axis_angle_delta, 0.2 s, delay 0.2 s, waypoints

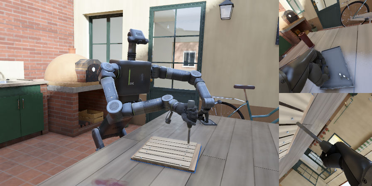R 684 -114 934, 76 -65 -9, 63 76 -15, 0, tips 35 63 103, 20 37 70, 6 35 70, -9 31 65, -21 30 63. L 381 448 764, 3 25 -97, 92 -39 -7, 4, tips 17 -33 106, 18 -61 108, 7 -44 74, -10 -40 66, -21 -39 59. Base. Camera 1284 -922 1198, -77 62 -14, 62 78 3

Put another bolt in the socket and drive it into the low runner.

right position: 0.0 0.0 0.1; rotation: 0.79 0.61 -0.01 0.4; thumb: -0.1 0.2 -0.1; index: 0.2 0.9 -1.6; middle: 0.1 0.7 -1.3; ring: -0.2 1.3 -1.1; little: 0.0 1.2 -1.6
left position: -0.1 -0.1 -0.7; rotation: -0.32 0.64 0.70 0.5; gripper: 0.4; thumb: 0.0 0.1 0.0; index: 0.0 0.0 0.0; middle: 0.0 0.0 0.0; ring: 0.0 0.0 0.0; little: 0.0 0.0 -0.1
base: 0.0 0.0 0.0
